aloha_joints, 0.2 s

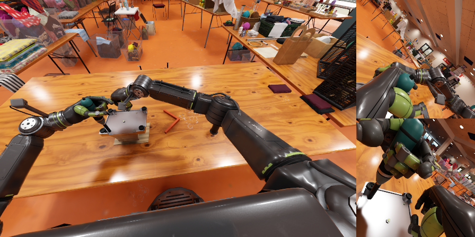R joints 71 -1 -75 70 60 -46 9, 534 210 179, 12 23 -97, 48 84 26, 4, tips 18 33 106, 18 61 108, 6 44 74, -10 41 66, -21 39 60. L joints 11 54 -6 102 137 -55 14, 430 210 293, -26 -97 -1, -97 26 -2, 20, tips 15 -23 124, 15 -71 125, 6 -44 75, -10 -37 71, -21 -34 68. Torso joints 409. Base. Head -8 52. Camera 96 -8 611, 61 -9 -79, -14 -99 0
[0.187, 0.942, -0.103, 1.783, 2.395, -0.966, 0.246, 0.21, 0.015, -0.023, 0.124, 0.015, -0.071, 0.125, 0.006, -0.044, 0.075, -0.010, -0.037, 0.071, -0.021, -0.034, 0.068, 1.245, -0.025, -1.303, 1.215, 1.046, -0.800, 0.157, 0.05, 0.018, 0.033, 0.106, 0.018, 0.061, 0.108, 0.006, 0.044, 0.074, -0.010, 0.041, 0.066, -0.021, 0.039, 0.060, 0.409, 0.000, 0.000, 0.000, -0.136, 0.904]

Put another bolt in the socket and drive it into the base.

[0.179, 0.929, -0.100, 1.769, 2.401, -0.977, 0.231, 0.20, 0.016, -0.024, 0.124, 0.015, -0.071, 0.125, 0.006, -0.044, 0.073, -0.010, -0.043, 0.060, -0.021, -0.041, 0.053, 1.246, -0.026, -1.303, 1.212, 1.047, -0.800, 0.155, 0.04, 0.018, 0.033, 0.106, 0.018, 0.061, 0.108, 0.006, 0.044, 0.074, -0.010, 0.041, 0.066, -0.021, 0.039, 0.060, 0.409, 0.000, 0.000, 0.000, -0.136, 0.904]
